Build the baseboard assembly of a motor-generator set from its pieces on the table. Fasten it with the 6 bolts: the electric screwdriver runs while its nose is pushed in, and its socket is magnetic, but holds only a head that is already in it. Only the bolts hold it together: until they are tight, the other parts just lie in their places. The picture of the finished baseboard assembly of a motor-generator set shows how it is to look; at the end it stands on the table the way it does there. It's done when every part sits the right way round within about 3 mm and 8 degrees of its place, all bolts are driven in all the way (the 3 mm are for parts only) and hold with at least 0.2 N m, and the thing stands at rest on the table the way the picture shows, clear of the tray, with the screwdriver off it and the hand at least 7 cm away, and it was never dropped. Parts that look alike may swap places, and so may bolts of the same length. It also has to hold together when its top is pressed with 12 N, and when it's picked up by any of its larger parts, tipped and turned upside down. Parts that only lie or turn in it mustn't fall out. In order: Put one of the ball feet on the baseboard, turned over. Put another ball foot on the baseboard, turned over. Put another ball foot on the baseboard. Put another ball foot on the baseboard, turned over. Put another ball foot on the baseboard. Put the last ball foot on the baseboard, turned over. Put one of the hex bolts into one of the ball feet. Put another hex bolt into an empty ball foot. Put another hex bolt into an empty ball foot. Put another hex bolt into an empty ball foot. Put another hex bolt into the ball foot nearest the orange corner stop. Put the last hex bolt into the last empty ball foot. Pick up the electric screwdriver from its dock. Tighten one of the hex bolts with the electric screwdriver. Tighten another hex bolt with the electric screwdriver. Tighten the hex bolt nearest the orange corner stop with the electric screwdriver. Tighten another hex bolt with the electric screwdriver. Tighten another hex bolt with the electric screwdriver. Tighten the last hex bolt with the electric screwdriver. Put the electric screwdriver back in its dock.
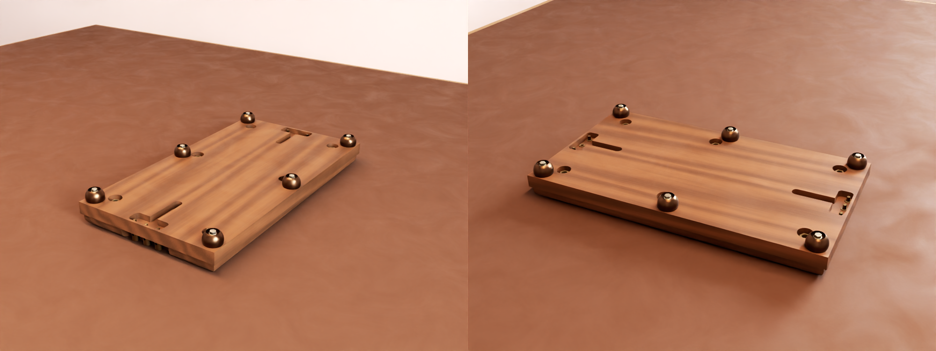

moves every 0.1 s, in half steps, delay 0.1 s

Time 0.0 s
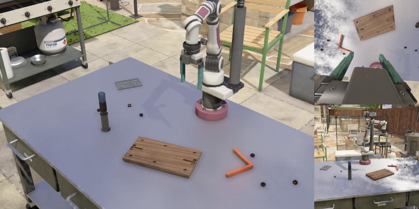C532 R530694597500600500431500572080

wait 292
R502504498502498502500
R507510493505492506500
R515520486509482511464
R520534480516470519500
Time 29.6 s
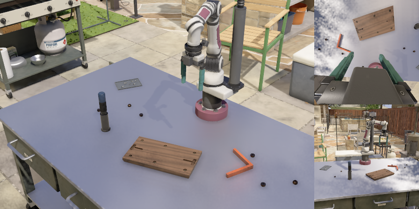C532 R532696595495600503426494567080

R530546473521458526500
R537554464523448534500
R541554464526444538500
R539548470526446536500
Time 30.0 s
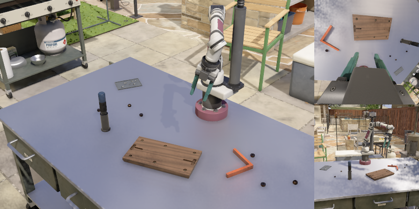C532 R539707588468594515413465534044

R542546474524444536500
R548550473524442538500
R552552475526440540500
R554550477526438540500
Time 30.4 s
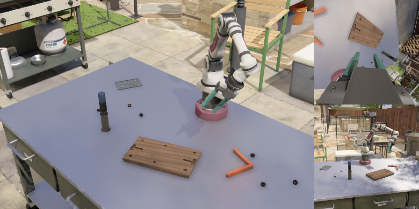C532 R549718583436576511423438487044

R554550479526438540500
R553550483526440538500
R551552485526440538500
R549554485526440538500
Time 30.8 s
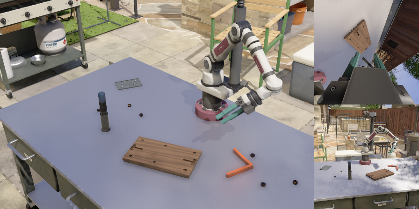C532 R560729579416553490461427444044

R549554487526438538500
R552552493526438538500
R552552499526438538500
R555554503528438535500
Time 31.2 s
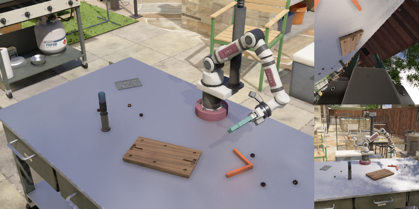C532 R572740577415531457514436424044

R555558507530438535500
R557558508530438535500
R557558510529440533500
R555558513529442531500
